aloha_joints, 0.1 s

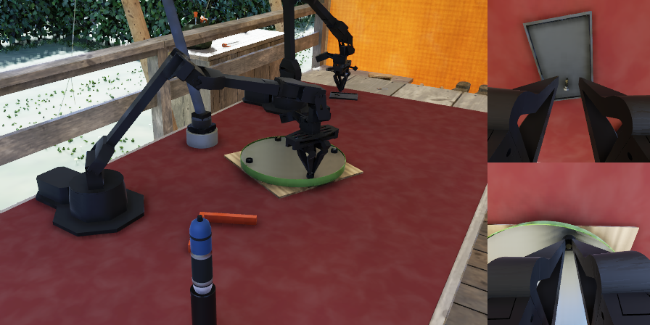R joints 48 41 61 0 78 69, 419 -73 50, 0 -1 -100, -36 -93 0, 8. L joints -65 -5 135 0 51 -57, 172 708 38, 0 -1 -100, 15 -99 1, 25. Camera 879 -1085 589, -50 75 -43, 83 55 0
[-1.134, -0.090, 2.348, 0.003, 0.888, -0.989, 0.39, 0.838, 0.716, 1.063, -0.005, 1.365, 1.210, 0.12]

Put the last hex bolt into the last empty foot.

[-1.134, -0.090, 2.350, 0.001, 0.881, -0.989, 0.30, 0.838, 0.716, 1.063, -0.005, 1.365, 1.210, 0.05]
